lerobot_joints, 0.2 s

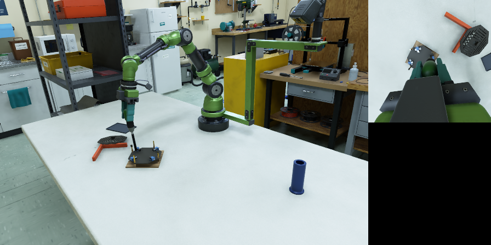R joints 19 25 23 86 -31 70 -11, 492 -16 196, 19 -1 -98, -4 -100 0, 37. Camera 946 965 590, -56 -73 -38, -77 63 -6
{"j1.pos": 18.9, "j2.pos": 25.0, "j3.pos": 23.3, "j4.pos": 86.3, "j5.pos": -31.4, "j6.pos": 70.4, "j7.pos": -10.9, "grip.pos": 39}

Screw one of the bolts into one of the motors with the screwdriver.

{"j1.pos": 18.9, "j2.pos": 25.1, "j3.pos": 23.3, "j4.pos": 87.1, "j5.pos": -31.2, "j6.pos": 69.3, "j7.pos": -10.4, "grip.pos": 0}
